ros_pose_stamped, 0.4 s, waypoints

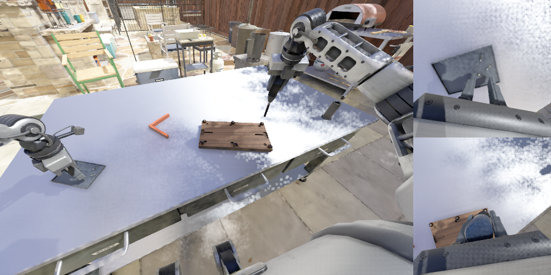R 542 -444 218, 30 -13 -95, -41 -91 0, 34. L 491 325 38, 0 0 -100, -84 -54 0, 27. Base. Head -18 45. Camera 118 -25 464, 67 -21 -71, -30 -95 0
right_pose: {position: {x: 0.5416, y: -0.4436, z: 0.2178}, orientation: {x: 0.965, y: -0.206, z: 0.161, w: 0.034}}
right_gripper: {position: 0.0342}
left_pose: {position: {x: 0.4910, y: 0.3250, z: 0.0381}, orientation: {x: -0.877, y: 0.480, z: -0.001, w: 0.001}}
left_gripper: {position: 0.0268}
base: {forward: 0.0000, left: 0.0000, turn_left: 0.000}
head: {pan: -0.306, tilt: 0.784}

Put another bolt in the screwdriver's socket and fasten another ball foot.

right_pose: {position: {x: 0.5413, y: -0.4434, z: 0.2190}, orientation: {x: 0.965, y: -0.206, z: 0.161, w: 0.034}}
right_gripper: {position: 0.0242}
left_pose: {position: {x: 0.4906, y: 0.3284, z: 0.0131}, orientation: {x: -0.879, y: 0.476, z: -0.001, w: 0.001}}
